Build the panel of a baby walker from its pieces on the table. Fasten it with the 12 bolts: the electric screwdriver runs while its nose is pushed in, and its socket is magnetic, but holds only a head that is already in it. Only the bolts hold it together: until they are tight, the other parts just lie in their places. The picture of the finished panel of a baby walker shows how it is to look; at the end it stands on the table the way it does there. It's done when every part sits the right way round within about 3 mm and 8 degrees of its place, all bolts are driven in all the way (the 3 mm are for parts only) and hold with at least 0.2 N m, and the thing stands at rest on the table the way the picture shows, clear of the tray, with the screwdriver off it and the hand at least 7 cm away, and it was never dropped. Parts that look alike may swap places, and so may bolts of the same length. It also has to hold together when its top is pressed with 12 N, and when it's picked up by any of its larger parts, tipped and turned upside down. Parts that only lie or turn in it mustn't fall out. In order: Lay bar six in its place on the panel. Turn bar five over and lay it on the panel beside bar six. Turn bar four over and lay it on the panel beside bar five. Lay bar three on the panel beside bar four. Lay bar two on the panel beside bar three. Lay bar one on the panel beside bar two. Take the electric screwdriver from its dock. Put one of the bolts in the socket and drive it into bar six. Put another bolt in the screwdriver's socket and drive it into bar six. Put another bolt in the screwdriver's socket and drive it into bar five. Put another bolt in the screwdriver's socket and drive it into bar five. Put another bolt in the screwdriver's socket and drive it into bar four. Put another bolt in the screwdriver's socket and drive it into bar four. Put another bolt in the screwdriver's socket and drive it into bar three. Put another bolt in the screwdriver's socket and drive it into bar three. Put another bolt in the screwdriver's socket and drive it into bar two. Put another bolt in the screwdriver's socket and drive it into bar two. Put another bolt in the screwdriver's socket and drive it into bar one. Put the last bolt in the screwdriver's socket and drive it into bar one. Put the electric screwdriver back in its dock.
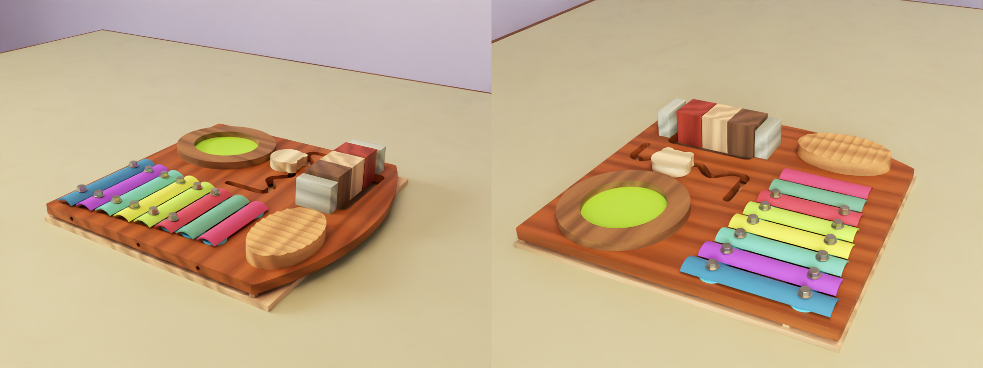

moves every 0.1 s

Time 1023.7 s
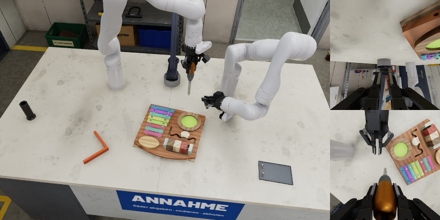C548 R532709504502600498428500431034e454611501 L555750495446547570420500440014e618637452

R451503487e456486509 L526503465486508496500
R450503486 L526504464484509495500
R450504486 L526504464484509495500
R451504486 L526504464484508495500
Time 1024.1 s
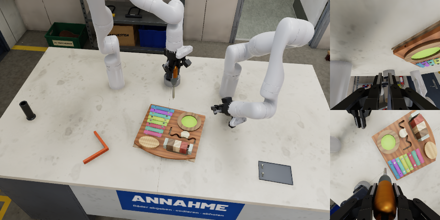C548 R509711497503600498428501430034e436605507 L567751478459567563413492452014e615628460

R450504486 L526505464485508495500
R450503486e468491526 L526504464485509495500
R456508488 L526504464484509495500
R464516490 L526504463484508495500
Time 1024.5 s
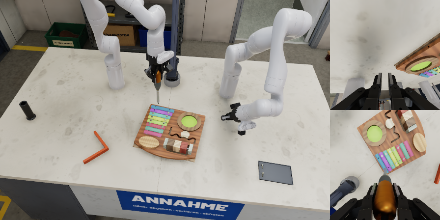C548 R490714492503600498428501430034e422601518 L578752462471582550407489465014e613622465

R477519494 L526505464484508495500
R490517497 L527505464484508495500
R499511499 L527504464484508495500
L527503463484508495500
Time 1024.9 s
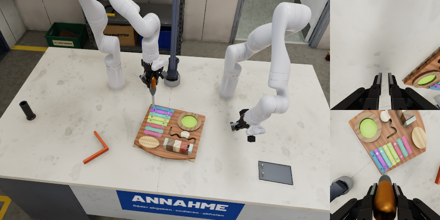C548 R485721491502600498428500431034e421602516 L590754447482593533403489478014e612619470

L526503463484508496500
L526503463484508496500
L526503464484508495500
L526502464484508495500
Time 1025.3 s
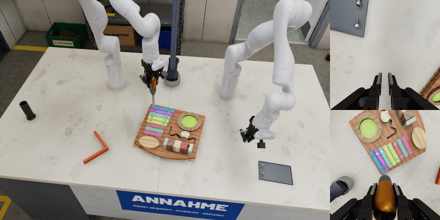C548 R486721491502600498428500430034e421602516 L601755432491599513401492493014e613617473

L526502464484508495500e508498506
L526502464484508495500
L524503466485508496500
L523503468486507496500
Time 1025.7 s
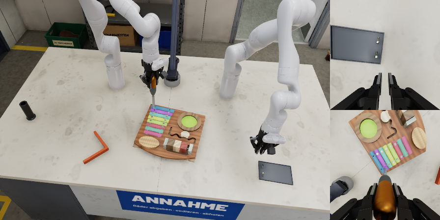C548 R486721491502600498428500430034e421602516 L612756417497600492400498506014e617616475

L518502475489505497500
L511501484492503498500
L506501492495502499500
L502501497498501499500
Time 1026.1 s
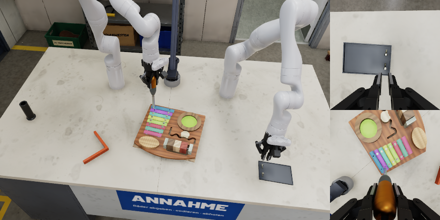C548 R486721491502600498428500430034e421602516 L616756411499598482401501510014e619617475

hold
hold
hold
hold
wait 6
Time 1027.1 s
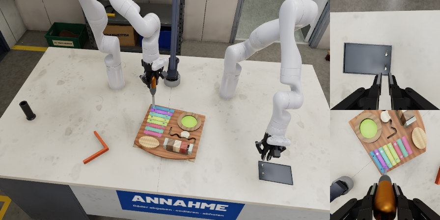C548 R486721491502600498428500430034e421602516 L616756411500598482401502510014e619617475

hold
hold
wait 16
R501501499 L499503497
R503503498 L499508493
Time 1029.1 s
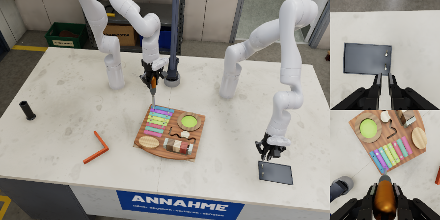C548 R486721490502600498428500430034e421602516 L616757410500598482401502510014e619617474

R503504498 L499515489
R502502498 L500518486
R501502499 L499517489
L499513493
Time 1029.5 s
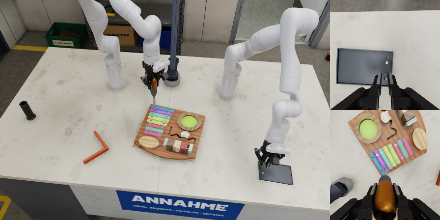C548 R487723490502600498428500430034e422602513 L616764405500598482401502510014e619623467

R500501500 L500510498
L500509500500500500495
R500501500 L500505500
R500502500
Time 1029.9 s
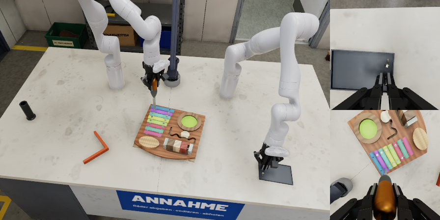C548 R487723490502600498428500430034e422603513 L616767405500598482401502510008e620625465

R500503500 L500501500
R500503500
R500502500 L500501500
R500502500 L500502500
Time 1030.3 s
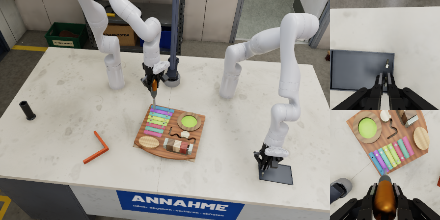C548 R487725490502600498428500430034e422603512 L616767405500598482401502510008e620625464

L500503501
R500500500 L500503501
L499502500
hold
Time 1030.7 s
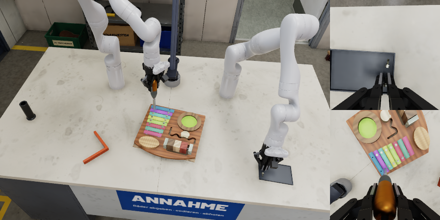C548 R487725490502600498428500430034e423603512 L616768405500598482401502510008e620625464

L499501500500500500495
hold
hold
hold
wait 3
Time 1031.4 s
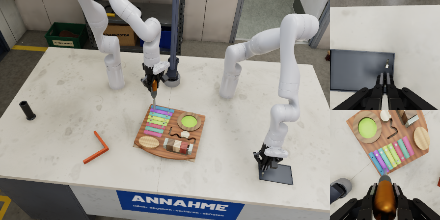C548 R487725490502600498428500430034e423603512 L616768405500598482401502510004e619625464

hold
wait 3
L500497500
L500491500
L500481499
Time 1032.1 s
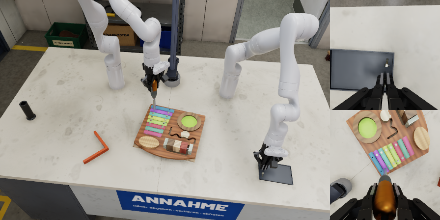C548 R487725490502600498428500430034e423603512 L616768405500598482401502510004e619624465

L500475499
L500476499
L501482500
L500490500
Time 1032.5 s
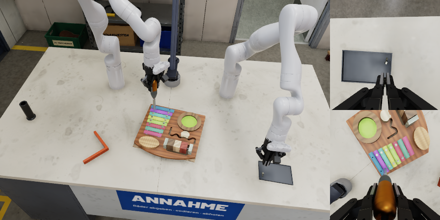C548 R487725490502600498428500430034e423603512 L616758405500598482401502510004e618620471

L500496500
L500499500
hold
hold
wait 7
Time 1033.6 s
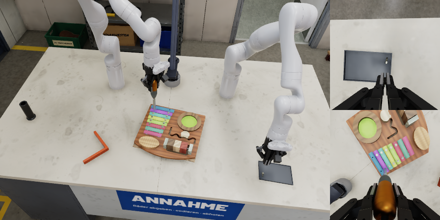C548 R487725490502600498428500430034e423603512 L616756405500598482401502510004e618619471

R500502500 L499500502
R500504500 L496500506502499501500
R500505500 L491499513505497502500
L485499522509495503500
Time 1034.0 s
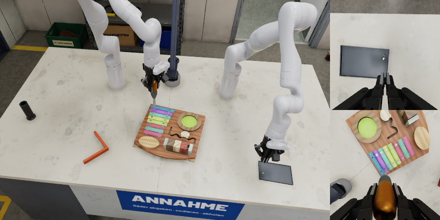C548 R487726490502600498428500430034e423603511 L613756409498599487400499507004e618619472

L479499531512494503500
R499504500 L476499536515493504500
L474499538516493504500
L474499539516492504500
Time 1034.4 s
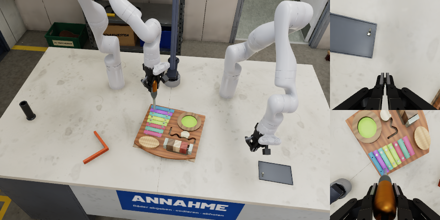C548 R487726490502600498428500430034e423603511 L604756422494600504400494498004e614618471

R500503500 L473499539516492505500
L473499539516492505500
R500504500 L473500539516492505500
L473500539516492505500
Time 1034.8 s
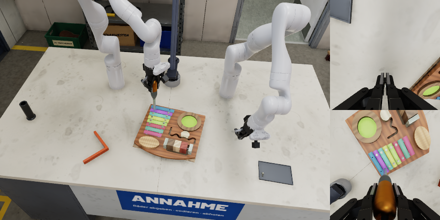C548 R487726490501600498428500430034e423603511 L592756440485595527402490482004e612619469

L474499539516492505500
L474498539516492505500
R499504500 L474498539516493505500
L474499539516492505500e506511488
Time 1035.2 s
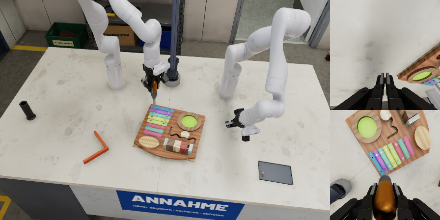C548 R487727490502600498428500430034e423603510 L580755456474585545406488469004e611621466

L474499539516492505500
L474498539516492504500
R500504500 L474498538515492505500
L474498538515492505500
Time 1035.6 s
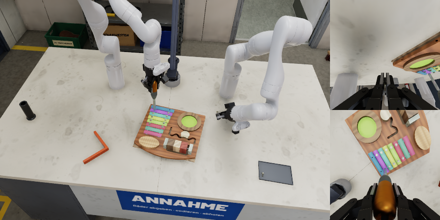C548 R487727490502600499428500430034e423604510 L569755472463572559411491455004e613626460

L475498538515492505500
L475498538516492504500
R499504500 L475497537515492504500
L474497537515492505500
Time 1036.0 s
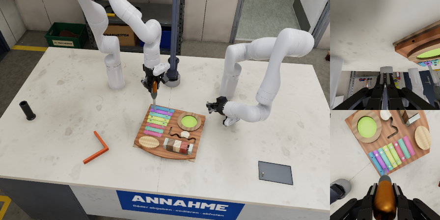C548 R487727490502600499428500430034e423604510 L558754489452554569417497444004e615634453

L475497536514492505500
L476497535511494504500
L479498529507496502500
L485499520
